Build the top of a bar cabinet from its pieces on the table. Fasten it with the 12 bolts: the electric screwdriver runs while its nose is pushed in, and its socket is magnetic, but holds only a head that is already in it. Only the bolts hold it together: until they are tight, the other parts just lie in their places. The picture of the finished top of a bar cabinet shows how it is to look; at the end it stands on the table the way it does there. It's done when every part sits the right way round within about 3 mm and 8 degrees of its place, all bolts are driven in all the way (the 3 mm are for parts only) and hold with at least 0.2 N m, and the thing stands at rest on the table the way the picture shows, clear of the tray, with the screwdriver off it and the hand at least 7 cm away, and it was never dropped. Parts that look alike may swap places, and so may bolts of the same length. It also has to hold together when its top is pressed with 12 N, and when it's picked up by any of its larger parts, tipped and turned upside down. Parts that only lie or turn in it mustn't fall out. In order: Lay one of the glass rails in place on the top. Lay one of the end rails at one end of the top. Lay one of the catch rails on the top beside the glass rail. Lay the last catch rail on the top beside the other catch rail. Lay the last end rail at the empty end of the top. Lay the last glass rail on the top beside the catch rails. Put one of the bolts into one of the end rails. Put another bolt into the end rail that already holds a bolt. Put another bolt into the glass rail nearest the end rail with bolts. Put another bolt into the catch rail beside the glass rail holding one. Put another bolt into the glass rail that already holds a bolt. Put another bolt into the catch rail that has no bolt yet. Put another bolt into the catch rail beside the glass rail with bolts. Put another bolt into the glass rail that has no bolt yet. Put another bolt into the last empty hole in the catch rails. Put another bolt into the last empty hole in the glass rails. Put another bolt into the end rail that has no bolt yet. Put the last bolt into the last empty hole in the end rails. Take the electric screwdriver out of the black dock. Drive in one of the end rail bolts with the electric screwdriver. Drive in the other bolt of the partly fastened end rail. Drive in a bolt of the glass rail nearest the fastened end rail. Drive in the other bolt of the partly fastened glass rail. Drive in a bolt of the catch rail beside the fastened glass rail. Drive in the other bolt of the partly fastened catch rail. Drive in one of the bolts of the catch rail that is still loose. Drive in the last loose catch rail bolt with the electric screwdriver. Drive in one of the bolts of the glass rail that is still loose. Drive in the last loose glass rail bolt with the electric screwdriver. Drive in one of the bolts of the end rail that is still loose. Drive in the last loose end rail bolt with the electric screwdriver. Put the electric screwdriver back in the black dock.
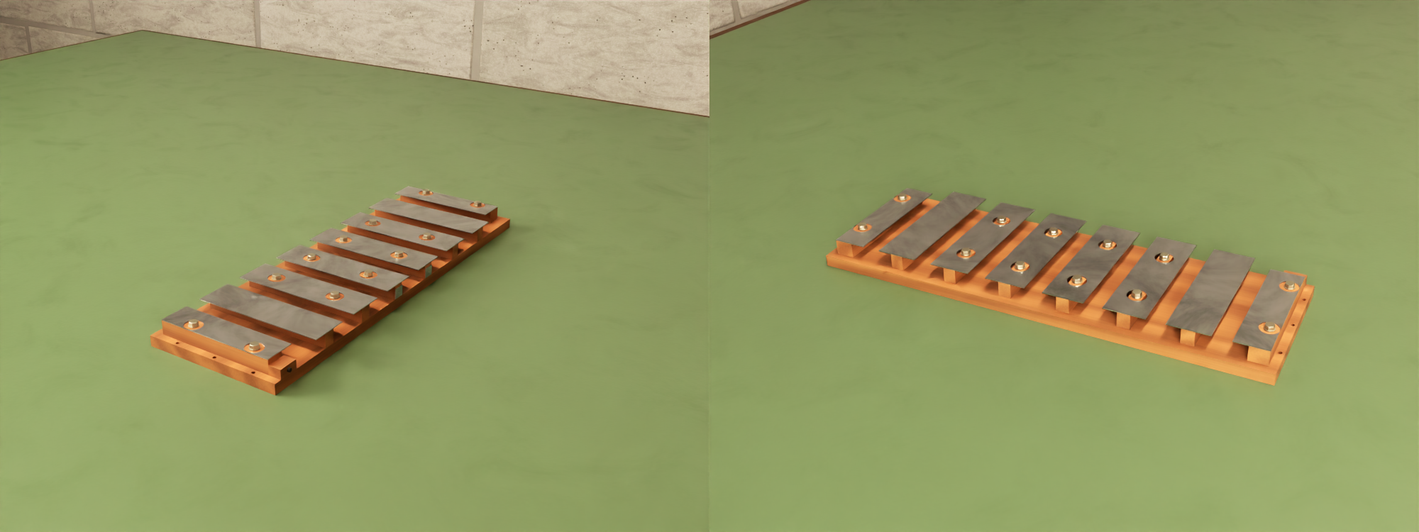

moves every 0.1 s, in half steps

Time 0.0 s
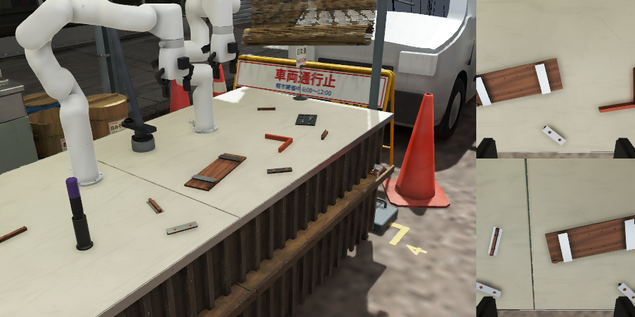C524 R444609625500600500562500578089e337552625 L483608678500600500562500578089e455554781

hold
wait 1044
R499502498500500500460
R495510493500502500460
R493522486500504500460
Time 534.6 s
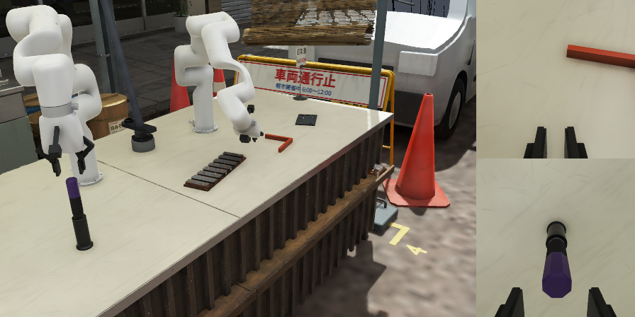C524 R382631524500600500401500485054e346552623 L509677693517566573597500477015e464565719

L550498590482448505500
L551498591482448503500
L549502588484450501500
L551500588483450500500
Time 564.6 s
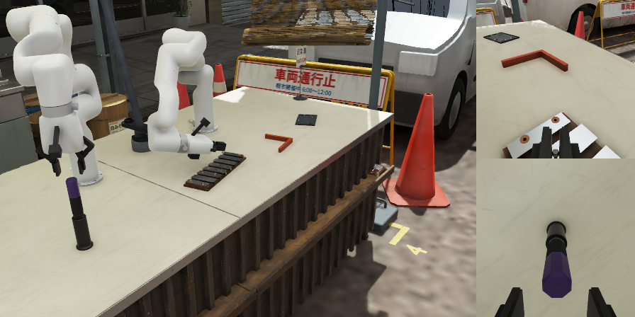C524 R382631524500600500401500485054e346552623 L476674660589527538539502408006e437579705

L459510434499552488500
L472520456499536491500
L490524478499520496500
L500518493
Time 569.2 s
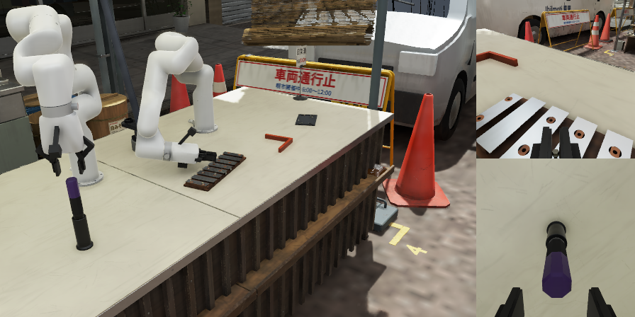C524 R382631524500600500401500485054e346552623 L469679649597521511511500401006e431583704

L500502500
L500504500
hold
L500502500
L500502500
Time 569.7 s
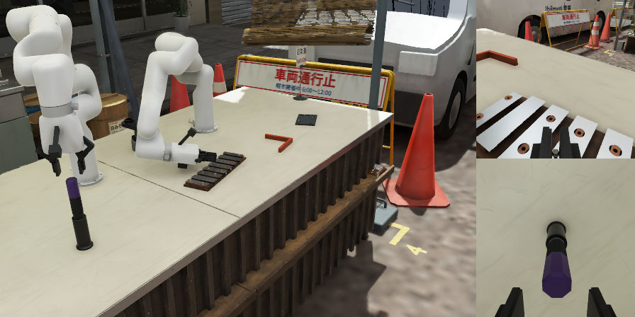C524 R382631524500600500401500485054e346552623 L469680649597521511511500401006e431583704

L500504500
L500504500
hold
hold
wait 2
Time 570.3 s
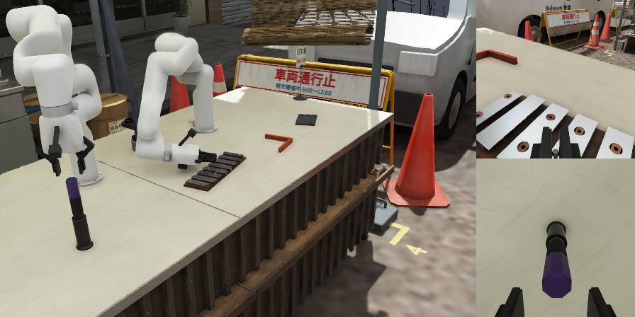C524 R382631524500600500401500485054e346552623 L469681649597521511511500401006e431584703

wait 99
L498502501
L497506499500500500514
L497506499500500500507
hold
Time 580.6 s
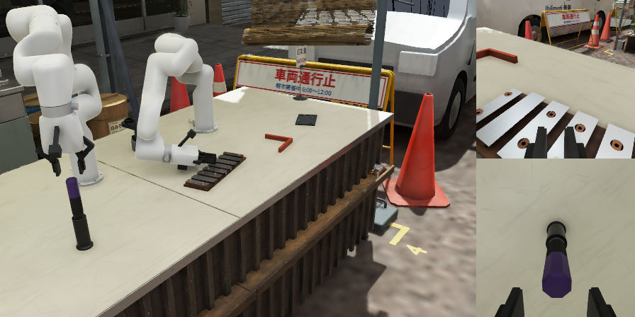C524 R382631524500600500401500485054e346552623 L469682649597521511511500401015e431585703

hold
L502498499
L503480505501500502500
L508460512505498504500
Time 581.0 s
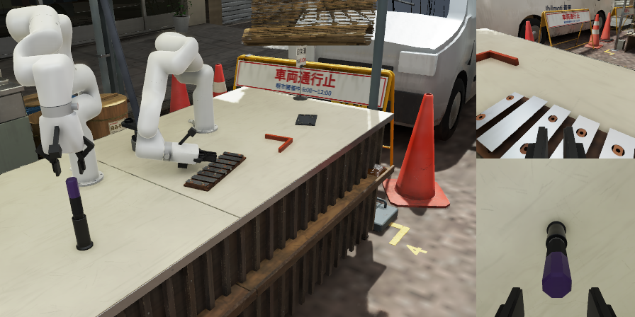C524 R382631524500600500401500485054e346552623 L469679650597521511511501401013e431583704

L520462525514490510500
L536480545525482519505
L554494565535476529500
L562500579541472538500
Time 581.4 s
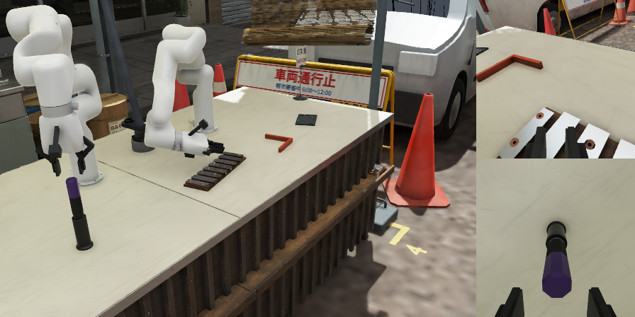C524 R382631524500600500401500485054e346552623 L478675661590533529522523405019e438575709

L567504587542472544500
L569504586540472548497
L568504582531476549500
L567506583524478552500
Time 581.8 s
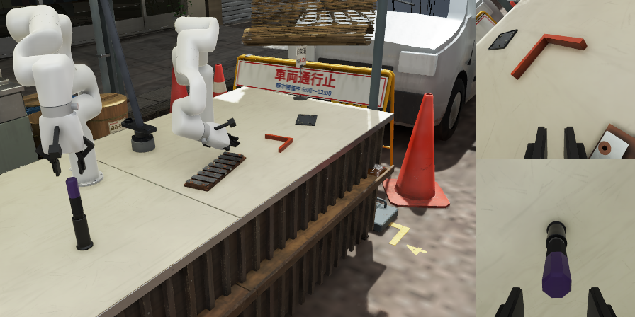C524 R382631524500600500401500485054e346552623 L492676679568549555524556421015e451567715

L568504584516480555500
L568502582511482555500
L570502583506484554500
L566504581500486553500
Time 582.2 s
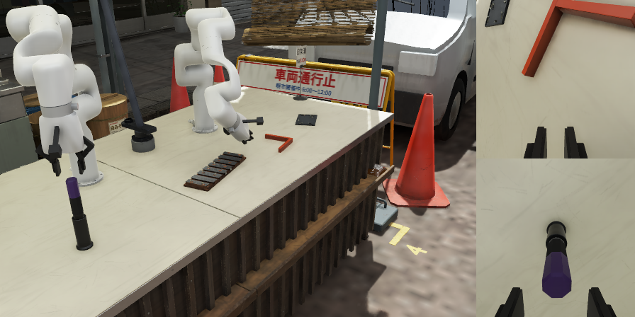C524 R382631524500600500401500485054e346552623 L506676696537565566508568427015e462560726

L564502582495488549500
L567500583490490548500
L567502580483494543500
L573502581478494539500
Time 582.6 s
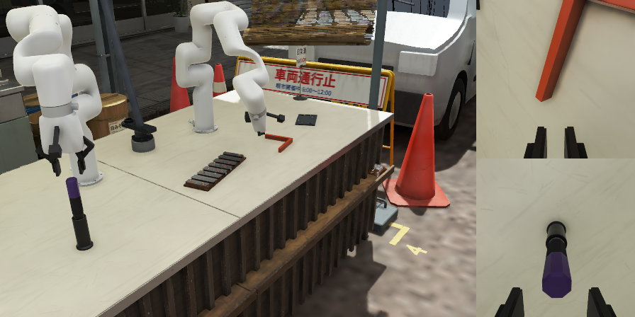C524 R382631524500600500401500485054e346552623 L521677714509579561490562422015e467556737

L573502581475496534500
L569502579473498531500
L566500578469498526500
L567500580469498522500
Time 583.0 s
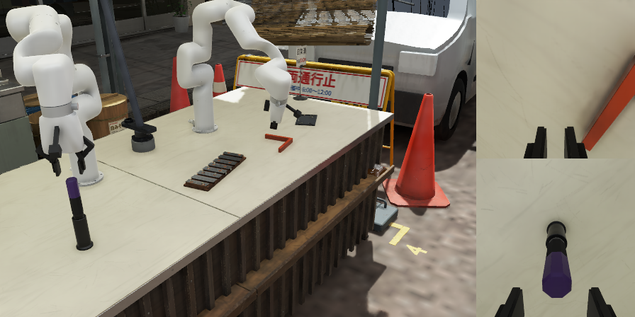C524 R382631524500600500401500485054e346552623 L536677731489589543480541411015e471555746

L567500575467502516500
L566502574466502511500
L572500579466502504500
L571502578467504498500
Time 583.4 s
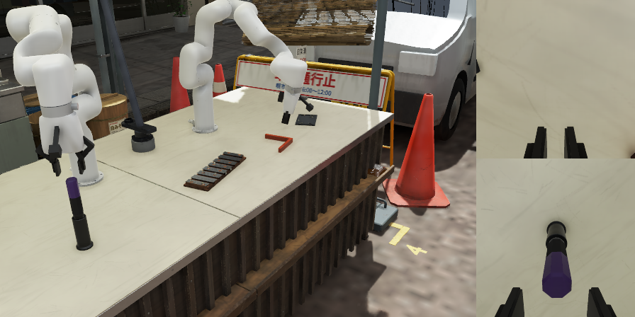C524 R382631524500600500401500485054e346552623 L550677747483596521476517404015e476555751

L571504582470502492500
L571502582472502488500
L571502578475504485500
L568500574479504480500
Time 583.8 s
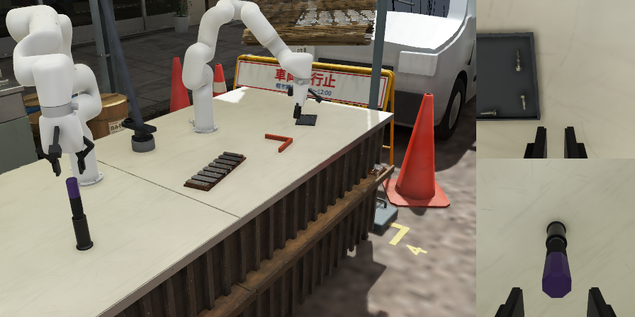C524 R382631524500600500401500485054e346552623 L565678764492600502474500403015e482557755

L569502576482502478500
L572500577486502476500
L575502580492502474500
L571502578498502472500
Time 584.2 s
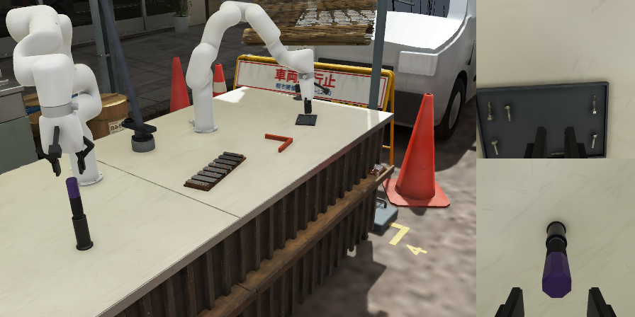C524 R382631524500600500401500485054e346552623 L581678781510599494473496404015e489561759

L558512562501500477500
L541524549500500483500
L523530523500500490500
L510528510501500494500
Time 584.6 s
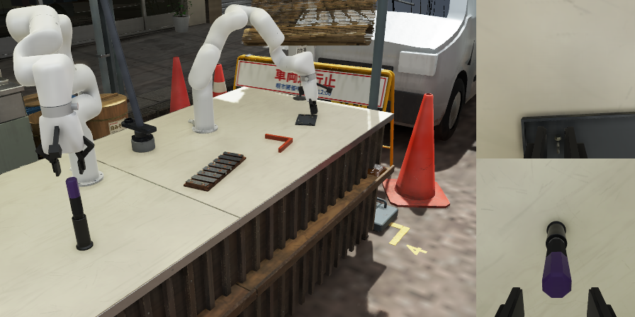C524 R382631524500600500401500485054e346552623 L588683791520598494473500404015e496565763

L503514498
hold
hold
L501500497
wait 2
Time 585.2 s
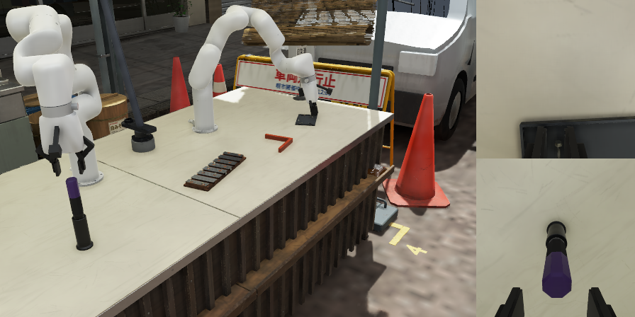C524 R382631524500600500401500485054e346552623 L588684790521598494472500404015e497566763

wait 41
L500502500500498500500
L499508498500494500500
L499516498500492500500
L499514498500494500500
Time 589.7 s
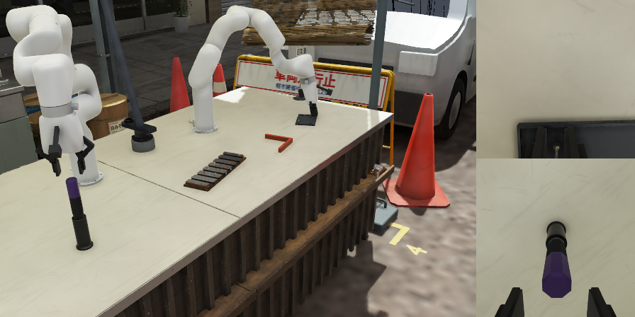C524 R382631524500600500401500485054e346552623 L588686790521598495476500403015e498566763

L502510499
L503506498
hold
L501502502
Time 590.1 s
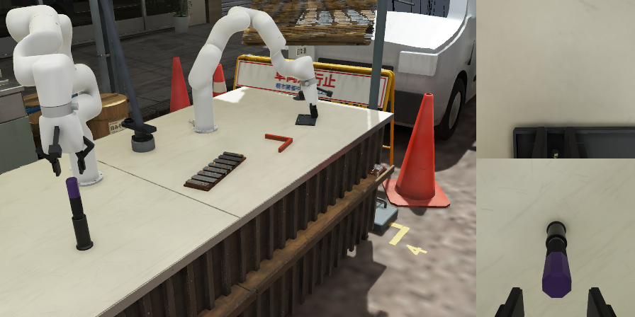C524 R382631524500600500401500485054e346552623 L589687790521598495477500403015e499567763

L500500500500500500493
L500502500500500500485
L500496500
L500500500
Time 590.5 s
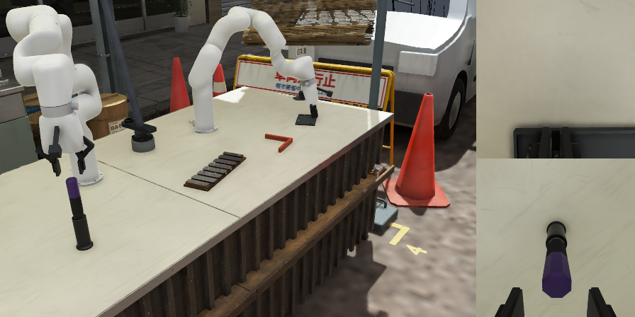C524 R382631524500600500401500485054e346552623 L589687790521598495477500403007e499567763

hold
hold
hold
hold
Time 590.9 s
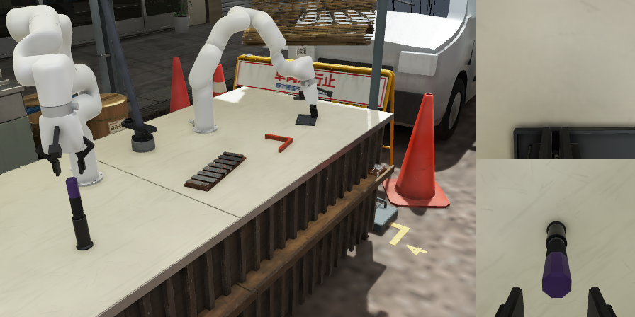C524 R382631524500600500401500485054e346552623 L589688790521598495477500403006e499567763

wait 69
L500490500
L499470498
L494456492498504501500
L484462480497512507500
